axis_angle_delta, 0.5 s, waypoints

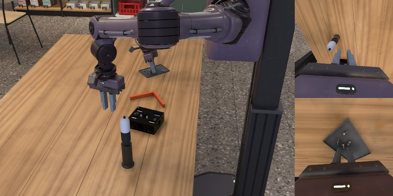R 406 -458 22, -26 -2 -97, 10 -99 0, 17. L 448 267 253, 0 0 -100, 96 -28 0, 20. Base. Camera 144 1197 896, 15 -83 -53, -99 -16 -3

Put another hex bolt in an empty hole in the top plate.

right position: 0.7 0.0 -0.3; rotation: -0.33 -0.94 0.02 0.2; gripper: 1.2
left position: 0.0 0.1 0.0; rotation: 0.20 0.48 0.86 0.4
base: 0.0 0.0 0.0
